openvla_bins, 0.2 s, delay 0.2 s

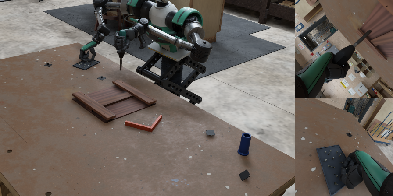R -367 -217 2417, 0 97 25, -98 4 -17, 0, tips 18 37 106, 18 58 107, 7 43 74, -10 40 66, -21 39 59. L -132 -240 1926, -6 57 -82, 98 -12 -16, 0, tips 37 -65 102, 20 -34 73, 6 -33 72, -9 -29 70, -20 -28 68. Base. Camera 1714, 5 -88 -47

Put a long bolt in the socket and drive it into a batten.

128 128 128 128 128 128 0 128 132 126 129 125 126 128 128 126 128 128 125 128 128 127 128 128 128 128 128 128 0 128 128 128 128 128 128 128 128 128 128 128 128 128 128 129 128 128 128
